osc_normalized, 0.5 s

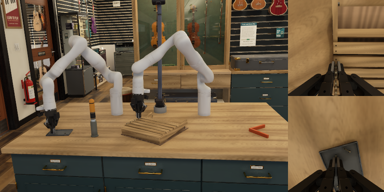R 485 -649 28, 0 0 -100, -98 18 0, 2. L 344 -112 90, 0 -2 -100, 50 87 -2, 6. Camera 2002 176 633, -96 -14 -24, -14 99 -4

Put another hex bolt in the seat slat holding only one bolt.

[-0.023, 0.012, 0.230, 0.014, -0.003, 0.028, 1.00, -0.008, 0.002, -0.027, 0.000, 0.000, 0.000, 0.51]
